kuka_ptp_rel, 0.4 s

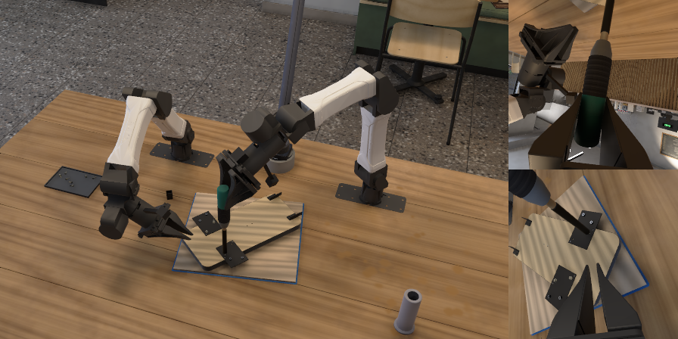R joints 6 38 81 71 43 103, 451 -103 90, -19 72 -67, 94 -6 -33, 10. L joints 40 6 95 22 90 0, 427 -9 212, 64 -55 -54, 64 76 -1, 30. Camera 1355 363 1150, -73 -24 -64, -32 95 1

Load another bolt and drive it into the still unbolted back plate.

L: PTP_REL {A1 -0.06, A2 0.27, A3 -0.01, A4 -0.01, A5 -0.10, A6 -0.07}
L: GRIP(19.8)
